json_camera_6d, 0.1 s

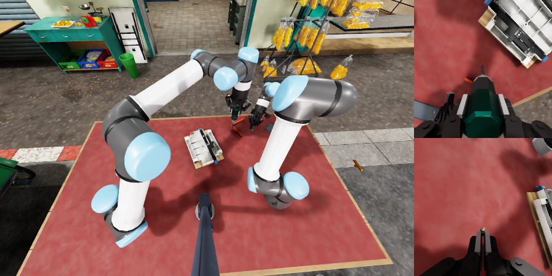R 317 -77 961, -33 92 22, -86 -19 -48, 2. L 157 -149 745, 0 58 82, -90 -36 26, 33. Camera 852, 0 -56 -83
{"right": {"position": [0.317, -0.077, 0.961], "rotation": [0.394, 0.347, -0.851, -0.858, -0.193, -0.476], "gripper": 0.002}, "left": {"position": [0.157, -0.149, 0.745], "rotation": [-0.441, 0.734, -0.516, -0.897, -0.359, 0.257], "gripper": 0.033}}

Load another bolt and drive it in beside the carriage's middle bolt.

{"right": {"position": [0.294, -0.077, 0.961], "rotation": [0.289, 0.264, -0.920, -0.893, -0.273, -0.358], "gripper": 0.000}, "left": {"position": [0.157, -0.150, 0.745], "rotation": [-0.441, 0.735, -0.515, -0.897, -0.359, 0.256], "gripper": 0.000}}
